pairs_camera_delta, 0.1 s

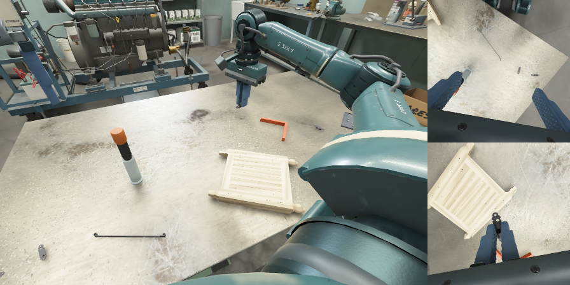R 88 -129 614, -1 75 66, -71 -46 52, 9. L -283 -44 256, 0 76 66, -77 42 -49, 110. Base. Head -40 41. Camera 578, 0 -75 -66

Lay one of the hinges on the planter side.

R: position x=-1 y=+0 z=+0 rotation rx=+0.0 ry=+0.1 rz=-0.2 grip=-1 | L: position x=-1 y=+0 z=+0 rotation rx=+0.1 ry=+0.1 rz=-0.1 | base forward=-3 left=-6 turn_left=-1.8 | head pan=+0.1 tilt=+0.0
